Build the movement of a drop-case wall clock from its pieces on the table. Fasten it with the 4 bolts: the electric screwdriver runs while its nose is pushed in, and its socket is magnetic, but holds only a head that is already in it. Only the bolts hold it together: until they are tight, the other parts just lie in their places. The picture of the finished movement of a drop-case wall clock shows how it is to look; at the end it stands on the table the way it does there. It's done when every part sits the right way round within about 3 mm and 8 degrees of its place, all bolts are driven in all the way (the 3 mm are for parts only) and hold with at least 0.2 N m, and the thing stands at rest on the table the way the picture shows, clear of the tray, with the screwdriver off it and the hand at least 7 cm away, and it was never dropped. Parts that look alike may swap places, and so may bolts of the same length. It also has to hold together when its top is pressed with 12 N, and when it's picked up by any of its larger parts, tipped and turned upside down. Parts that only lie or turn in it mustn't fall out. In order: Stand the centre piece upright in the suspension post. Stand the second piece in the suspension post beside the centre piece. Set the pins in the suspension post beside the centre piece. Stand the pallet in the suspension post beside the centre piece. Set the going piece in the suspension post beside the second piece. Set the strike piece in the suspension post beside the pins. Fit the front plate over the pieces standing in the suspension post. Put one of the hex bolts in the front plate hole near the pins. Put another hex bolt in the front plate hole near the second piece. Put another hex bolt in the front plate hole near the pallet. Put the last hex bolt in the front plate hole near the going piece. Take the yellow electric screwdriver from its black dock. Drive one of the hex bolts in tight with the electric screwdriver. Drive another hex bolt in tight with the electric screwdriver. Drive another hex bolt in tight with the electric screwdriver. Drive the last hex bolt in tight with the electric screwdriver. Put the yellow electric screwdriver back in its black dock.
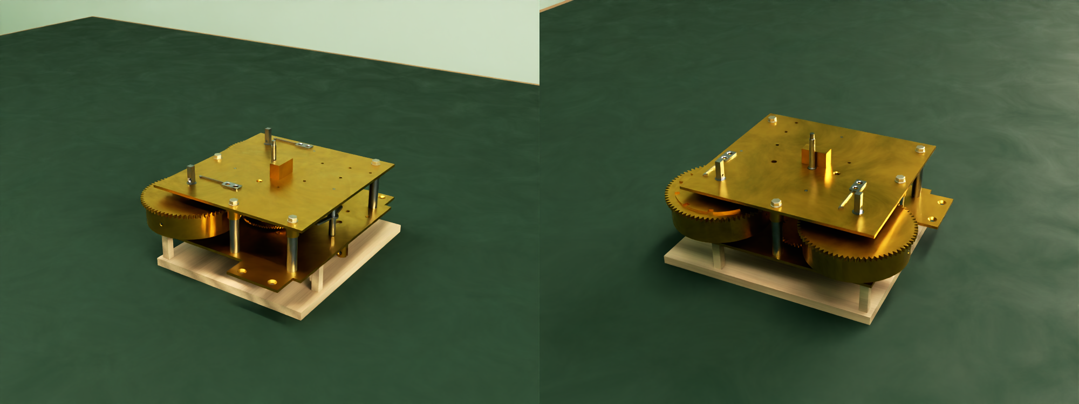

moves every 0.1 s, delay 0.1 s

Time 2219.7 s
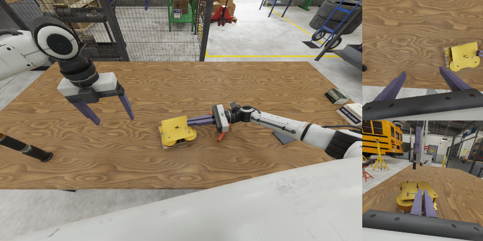C554 R508624333403522497497503600012e611575282 L439593321500600503598500517110e384533267 E488554

hold
hold
hold
hold
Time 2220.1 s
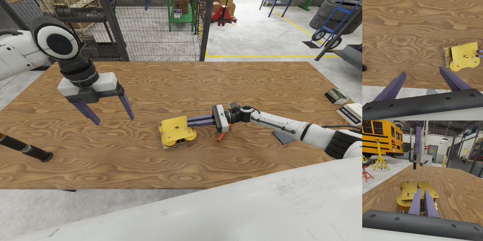C554 R508624333402522496497503600012e610575282 L439593321500600503598500517110e384533267 E488554

hold
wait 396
R502499500 L500497500
R504496500500499499500 L500493500500500500460
R510493499501499497500 L501486500500500500460
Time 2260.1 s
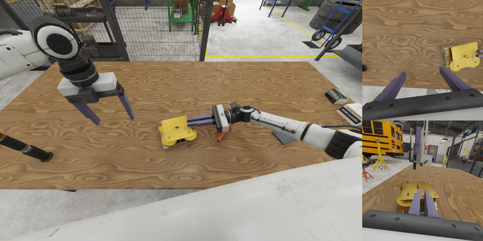C554 R509623333403522496497503600012e611574282 L439592321500600503598500517110e385533267 E488554

R517492498501498494540 L500478500500500500460
R527491497502496490540 L499469500
R535489496503495487540 L498462499500499500464
R540488495503494484540 L493461498501496499500
